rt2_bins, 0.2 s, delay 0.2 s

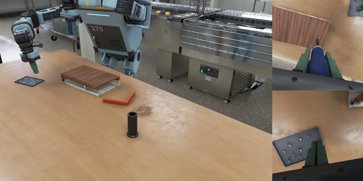R 596 -182 72, -10 15 -98, 8 99 14, 2. L 468 16 300, 0 0 -100, -21 -98 0, 34. Base. Camera 1590 935 619, -81 -38 -44, -42 91 0

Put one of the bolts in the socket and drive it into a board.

0 111 151 132 158 162 108 248 128 128 127 128 128 128 208 128 128 128
